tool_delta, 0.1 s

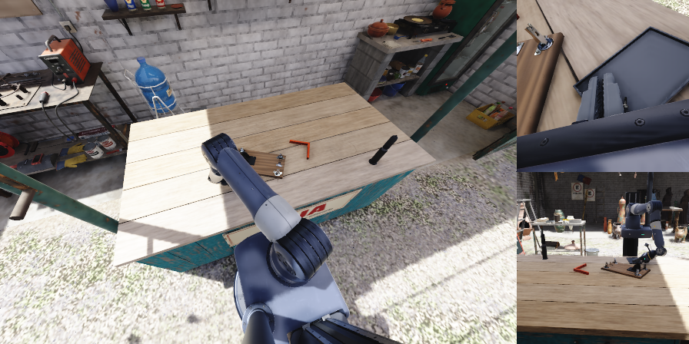R -14 827 471, 89 45 -3, -3 0 -100, 6. Base. Camera 1604, 0 82 57, 100 0 0

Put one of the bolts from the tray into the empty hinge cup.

R504499497500499500494 B500500500
